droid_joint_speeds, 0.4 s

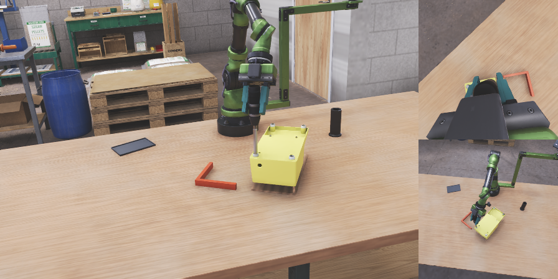R joints -8 16 -15 91 -29 54 23, 510 -91 256, 43 -29 -86, -56 -83 0, 37. Camera 1510 -410 604, -91 17 -38, 21 97 -7

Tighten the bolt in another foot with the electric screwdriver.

[0.00, 0.01, 0.00, 0.02, 0.00, -0.03, 0.02, 1.00]
